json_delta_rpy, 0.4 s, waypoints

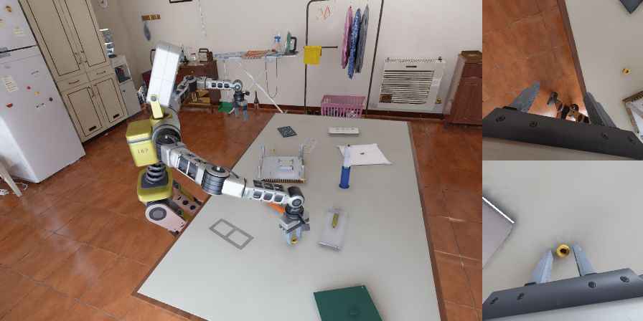R 462 -542 19, 0 0 -100, -95 -30 0, 40. L 504 390 176, 1 0 -100, 37 -93 1, 84. Base. Camera 137 -1268 873, 17 84 -52, 96 -25 -9

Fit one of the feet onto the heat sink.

{"right": {"position": {"x": -0.1, "y": -0.9, "z": -6.8}, "rotation": {"roll": -0.2, "pitch": -0.1, "yaw": 0.0}}, "left": {"position": {"x": -0.3, "y": 0.3, "z": -0.6}}, "base": {"forward": -0.1, "left": 0.0, "turn_left": 0.0}}
